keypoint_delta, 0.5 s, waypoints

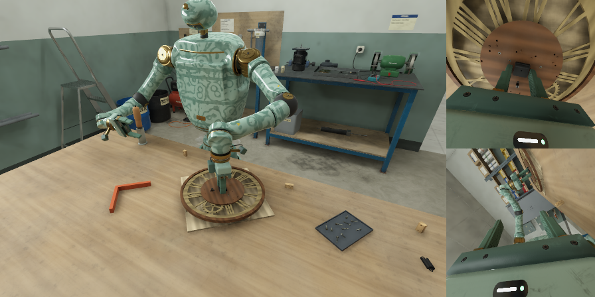R -412 434 974, 86 0 -50, 17 94 30, 77. L -13 535 677, 0 100 1, 22 1 -98, 35. Base. Camera 578, -1 49 87, 100 1 0

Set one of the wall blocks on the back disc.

R500500500 L502455499500499496498499504
